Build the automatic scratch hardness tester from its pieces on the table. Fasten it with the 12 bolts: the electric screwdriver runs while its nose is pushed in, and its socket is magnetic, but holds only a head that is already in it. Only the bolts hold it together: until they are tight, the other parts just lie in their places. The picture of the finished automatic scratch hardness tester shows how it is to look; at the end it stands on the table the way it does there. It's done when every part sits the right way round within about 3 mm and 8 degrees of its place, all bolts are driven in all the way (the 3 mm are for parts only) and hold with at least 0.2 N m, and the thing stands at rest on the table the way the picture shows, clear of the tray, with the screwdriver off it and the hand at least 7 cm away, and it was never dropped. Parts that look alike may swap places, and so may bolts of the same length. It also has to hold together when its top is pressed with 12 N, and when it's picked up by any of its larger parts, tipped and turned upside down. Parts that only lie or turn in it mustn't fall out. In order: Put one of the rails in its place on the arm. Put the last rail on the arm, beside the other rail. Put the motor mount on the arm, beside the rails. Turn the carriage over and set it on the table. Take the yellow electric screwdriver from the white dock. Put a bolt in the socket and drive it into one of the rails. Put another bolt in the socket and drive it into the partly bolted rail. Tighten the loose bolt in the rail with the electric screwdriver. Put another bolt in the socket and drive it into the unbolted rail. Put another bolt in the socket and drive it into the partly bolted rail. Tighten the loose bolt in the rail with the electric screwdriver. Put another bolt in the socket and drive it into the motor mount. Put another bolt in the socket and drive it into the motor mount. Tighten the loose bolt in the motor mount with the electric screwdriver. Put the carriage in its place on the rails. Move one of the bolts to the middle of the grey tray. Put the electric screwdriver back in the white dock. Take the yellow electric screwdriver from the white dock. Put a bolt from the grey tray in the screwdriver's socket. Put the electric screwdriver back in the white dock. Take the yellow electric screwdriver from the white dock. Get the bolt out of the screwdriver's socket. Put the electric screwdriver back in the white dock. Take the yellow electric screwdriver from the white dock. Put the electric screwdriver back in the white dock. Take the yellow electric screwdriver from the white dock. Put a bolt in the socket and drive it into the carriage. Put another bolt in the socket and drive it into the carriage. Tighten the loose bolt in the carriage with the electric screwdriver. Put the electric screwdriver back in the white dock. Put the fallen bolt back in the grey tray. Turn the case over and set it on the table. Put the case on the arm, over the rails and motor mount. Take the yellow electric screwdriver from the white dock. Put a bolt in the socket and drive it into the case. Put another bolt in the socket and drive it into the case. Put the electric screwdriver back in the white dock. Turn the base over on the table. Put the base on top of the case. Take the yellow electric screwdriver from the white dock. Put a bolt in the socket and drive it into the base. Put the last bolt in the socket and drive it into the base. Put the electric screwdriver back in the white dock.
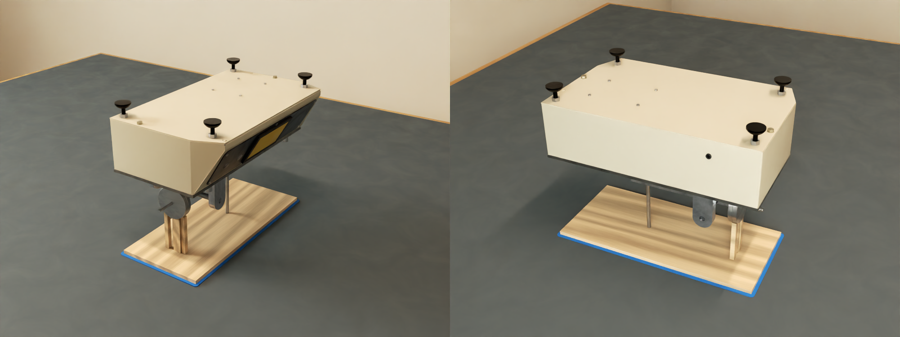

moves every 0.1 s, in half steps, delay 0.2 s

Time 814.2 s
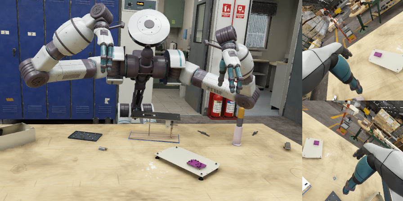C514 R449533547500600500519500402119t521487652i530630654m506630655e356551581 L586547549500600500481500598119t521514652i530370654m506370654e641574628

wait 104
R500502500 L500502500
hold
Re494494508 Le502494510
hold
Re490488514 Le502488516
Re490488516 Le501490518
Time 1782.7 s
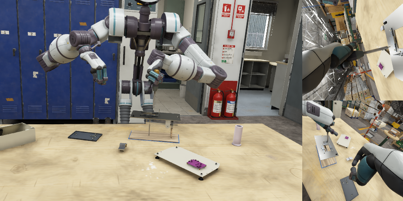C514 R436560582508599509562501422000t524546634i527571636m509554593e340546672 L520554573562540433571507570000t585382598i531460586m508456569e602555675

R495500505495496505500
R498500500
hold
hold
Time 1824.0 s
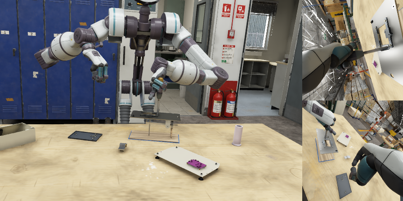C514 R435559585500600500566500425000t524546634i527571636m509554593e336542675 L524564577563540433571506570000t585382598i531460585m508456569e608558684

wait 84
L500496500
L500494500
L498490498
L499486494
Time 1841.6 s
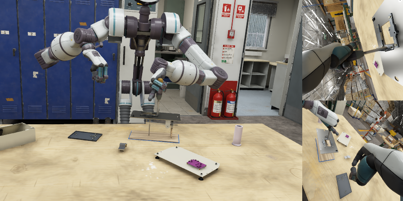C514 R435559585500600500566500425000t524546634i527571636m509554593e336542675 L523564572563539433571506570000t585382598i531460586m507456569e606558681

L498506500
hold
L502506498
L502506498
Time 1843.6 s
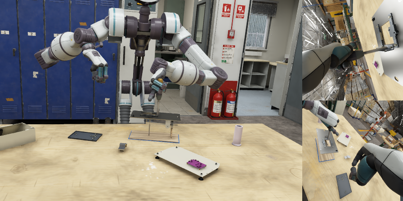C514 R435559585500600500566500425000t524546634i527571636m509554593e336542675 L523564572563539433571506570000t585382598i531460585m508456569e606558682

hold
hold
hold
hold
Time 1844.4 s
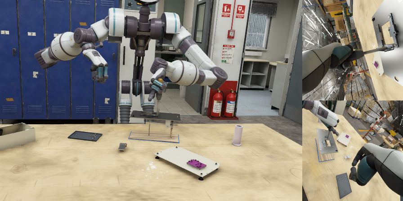C514 R435559585500600500566500425000t524546634i527571636m509554593e336542675 L523564572563539433571506570000t585382598i531460585m508456569e606558682

hold
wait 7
L502502500500500500500
L502500498
L502500498
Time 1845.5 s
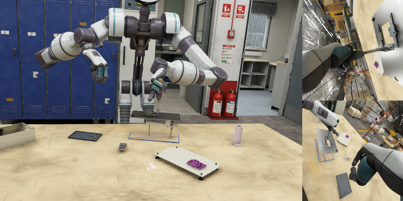C514 R435559585500600500566500425000t524546634i527571636m509554593e336542675 L523564572563540433571506570000t585382598i531460585m508456569e606558682

L500500500500500500500
hold
hold
hold
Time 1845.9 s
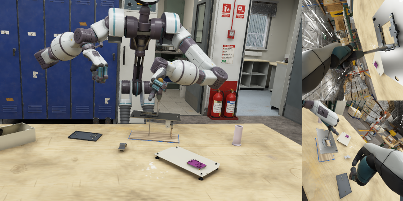C514 R435559585500600500566500425000t524546634i527571636m509554593e336542675 L524564572563540433571506570000t585382598i531460585m508456569e606557681

hold
hold
hold
hold
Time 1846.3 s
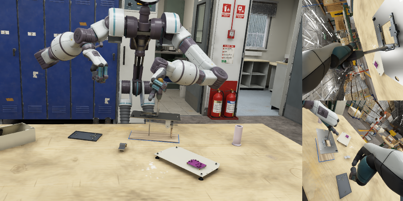C514 R435559585500600500566500425000t524546634i527571636m509554593e336542675 L524564572563540433571506570000t585382598i531460585m508456569e606558682

hold
hold
hold
hold
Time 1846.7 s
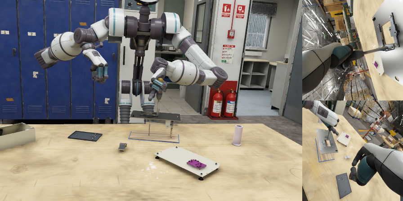C514 R435559585500600500566500425000t524546634i527571636m509554593e336542675 L524564572563540433571506570000t585382598i531460585m508456569e606558682

hold
hold
hold
hold
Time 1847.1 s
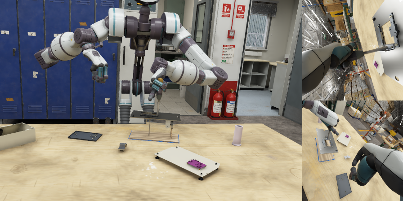C514 R435559585500600500566500425000t524546634i527571636m509554593e336542675 L524564572563540433571506570000t585382598i531460585m508456569e606558682

hold
hold
hold
hold
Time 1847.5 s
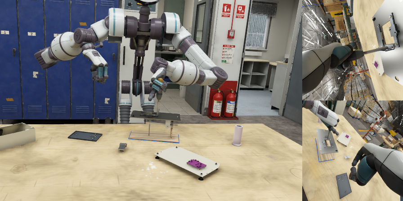C514 R435559585500600500566500425000t524546634i527571636m509554593e336542675 L524564572563540433571506570000t585382598i531460585m508456569e606558682

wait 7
L500496500
L500492500
L500480500
L498464500e505482487
L496462501
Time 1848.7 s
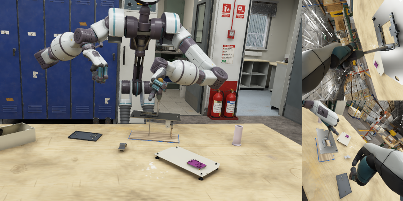C514 R435559585500600500566500425000t524546634i527571636m509554593e336542675 L524563572563540433571506570000t585382598i531460586m508456569e606558681

L496468501
L496482501
hold
L500498500
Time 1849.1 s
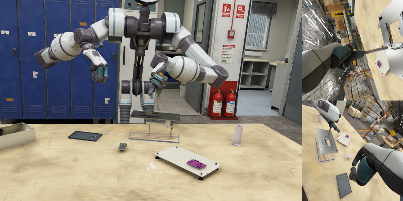C514 R435559585500600500566500425000t524546634i527571636m509554593e336542675 L523556572563540433571506570000t585382598i531460586m508456569e606555679

hold
hold
hold
hold
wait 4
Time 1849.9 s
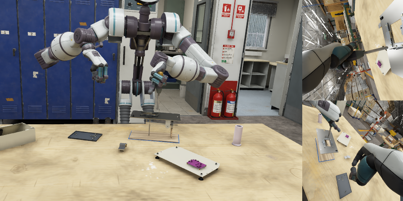C514 R435559585500600500566500425000t524546634i527571636m509554593e336542675 L523555572563540433571506570000t585382598i531460586m508456569e606554678

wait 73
R503504496500502498500t500497500i500503500 L500494502
R509516487500508498500t500494500i499506500 L502482502
R517532473502516498500t500491500i499509499 L512468500
R529550457502526498500t500491500i499508499 L529456497
R537562444501534496500t500494500 L550454495502500502500e541462510
R540570439501538496500 L572460496
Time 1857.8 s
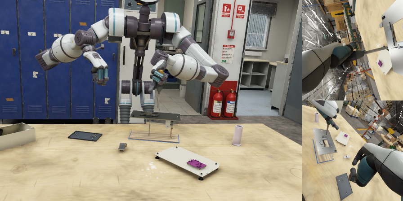C514 R436563582501600501561500421004t524540633i526577636m509554593e339545673 L524552572563539433571506570000t585382598i531460586m508456569e607553678

R542570439500538498500 L588466497
R545574437500538498500 L594474498
R545574435499540496500 L596474496e565454551
R547576434499540496500 L599476493
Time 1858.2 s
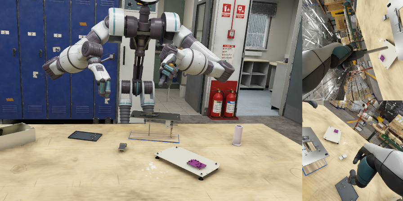C514 R445577570504600503539501408013t524535633i526582635m509554593e353558668 L538544571563540433571506570000t585382598i531460586m508456569e617545683

R547576434498540498500 L599474493
R547576436496538497500 L599472495502500502500
R547576438496538497500 L598472497e552446555
R544572441496538497500 L598472497
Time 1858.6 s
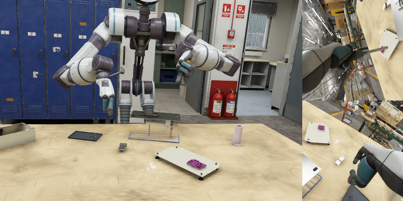C514 R454592556509600503511502401013t524535633i526582635m509554593e371570662 L558539570563540433571506570000t585382598i531460586m508456569e630536694

R538560450496532497500 L596474496
R527542465496524499500 L593476496
R514526478496514499500 L576480496
L551484498
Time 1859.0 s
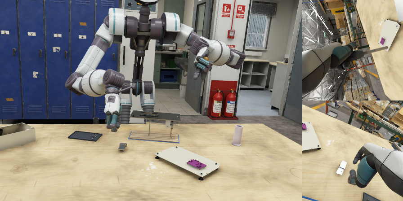C514 R464607543512599500486502401013t524535633i526582635m509554593e390577658 L579533569563541434571507571000t585382598i531460586m508456569e640526706

L529490499
hold
L502498500
L500500500502498500500
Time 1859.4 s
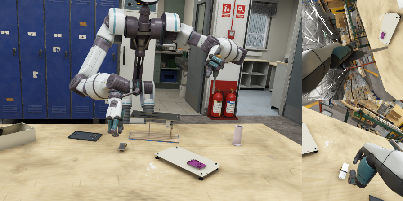C514 R466610540512599498480500402013t524535633i526582635m509554593e394579658 L591530569562541433571507570000t585382598i531460586m508456569e644520713

hold
R500500500
hold
hold
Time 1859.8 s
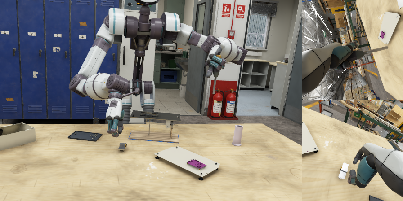C514 R466610540512599498480500402013t524535633i526582635m509554593e394579658 L592530568563541434570506571000t585382598i531460586m508456569e644520712

hold
L500498500
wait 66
R504506501500502500500
R510516500
R516530499
R521540496
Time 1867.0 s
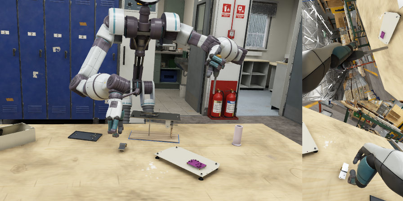C514 R466611540512599498479500402013t524535633i526582635m509554593e394579658 L592530568563541434570506571000t585382598i531460586m508456569e644520712

R521544496500502502500
R515538499e514504503
R508528500
R502516500
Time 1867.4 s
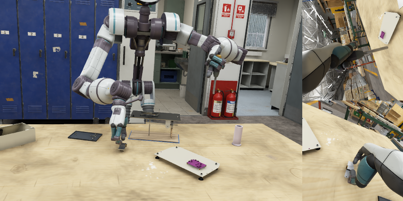C514 R470620540512599498478500402013t524535633i526582635m509554593e399581658 L592530568563541434570506571000t585382598i531460586m508456569e644520712

R500510502
hold
hold
R500500500t500502500i500499501
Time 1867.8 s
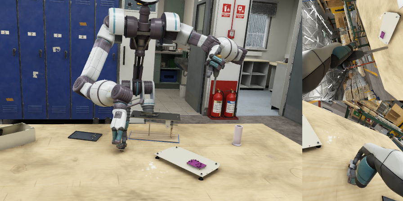C514 R471623540511599498478500402013t524535633i526582635m509554593e400581659 L592530568563541434570506571000t585382598i531460586m508456569e644520712

Rt500505500i500496501
Ri500495500
Ri501494500
Ri501494500
Rt500501500i501495500
Rt500502500i500501500
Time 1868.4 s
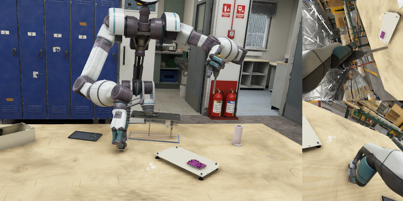C514 R471623540511599497478500402006t524539634i526577635m509554593e400581659 L592530568563541434570506571000t585382598i531460586m508456569e644520712

Rt500500499i500498499
Rt501503497i501495497m500500497
Rt501506496i502490495m500499496
Rt501508496i502491495
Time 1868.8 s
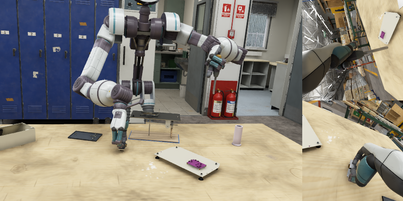C514 R471623540511599497478500402004t524540634i527575636m509554593e400581659 L592530568563541434570506571000t585382598i531460586m508456569e644520712

Rt501509497i502491496m500500496
Ri501491496m500500496
Rm500500496
Rm500500496
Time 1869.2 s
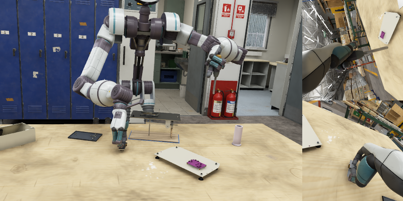C514 R471623540511599497478500402002t524540632i528573635m509553589e400581659 L592530568563541434570506571000t585382598i531460586m508456569e644520712

Rm500500496
Rm500500496
Ri502490495m500500497
Rm500501497
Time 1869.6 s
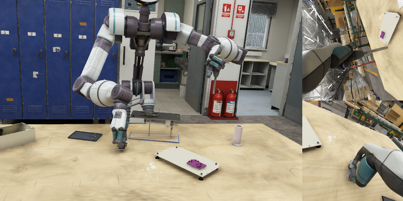C514 R471623540511599497478500402002t524541632i527573635m509554583e400581659 L592530568563541434570506571000t585382598i531460586m508456569e644520712

hold
Rm500502499
Rm500502499
hold
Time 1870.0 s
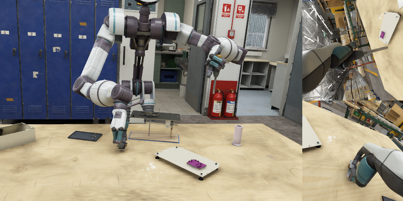C514 R471623540511599497478500402003t524541632i527573635m509555579e400581659 L592530568563541434570506571000t585382598i531460586m508456569e644520712

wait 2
R500498500
R500490500
R500476502
R503458507
R508440514
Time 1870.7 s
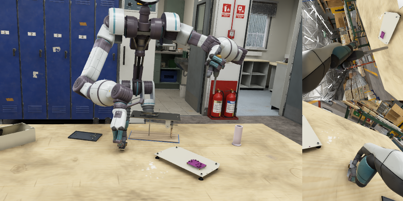C514 R471622540511599497478500402003t524541632i527573635m509556579e400581659 L592530568563541434570506571000t585382598i531460586m508456569e644520712

R515424525
R522414535500498500500e494490489
R527412542
R528414546502498500500
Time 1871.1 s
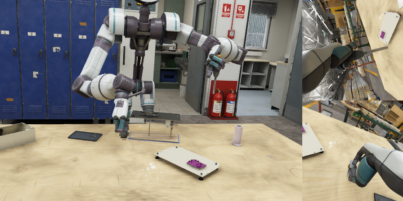C514 R473608544512599497478500402003t524541632i527573635m509556579e399580658 L592530568563541434570506571000t585382598i531460586m508456569e644520712

R534422555
R538428564502496500500
R547442572e513502496
R550454577502496500500
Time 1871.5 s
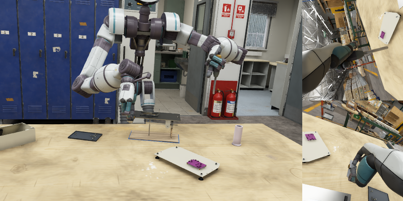C514 R479591554512599497479499402003t524541632i527573635m509556579e399579656 L592530568563541434570506571000t585382598i531460586m508456569e644520712

R555466584
R555474586502498500500
R555482584502496498500
R547494574
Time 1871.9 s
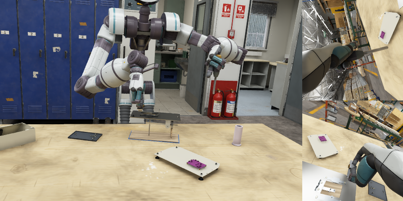C514 R490582571512599497482499402003t524541632i527573635m509556579e403581657 L592530568563541434570506571000t585382598i531460586m508456569e644520712

R538518558502498500500e515516517
R525534538
R511536516t501508498
R503530505
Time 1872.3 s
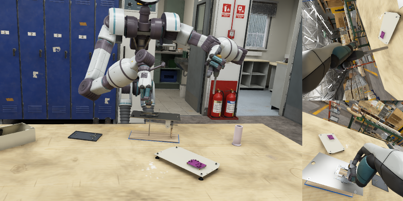C514 R499583585513599498483500401003t524541632i527573635m509556579e408585661 L592530569563541434570506571000t585382598i531460586m508456569e644520712

R500518500
hold
hold
hold
